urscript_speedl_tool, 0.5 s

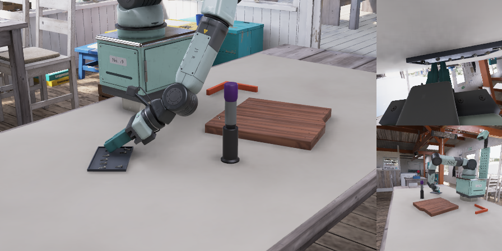R -211 558 1380, -83 56 6, -7 0 -100, 6. Camera 583, -1 34 94, 100 1 0

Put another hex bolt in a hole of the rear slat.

speedl(in_tool([-0.035, -0.001, -0.025, 0.00, 0.00, 0.00]), a=5)
rq_move(255)
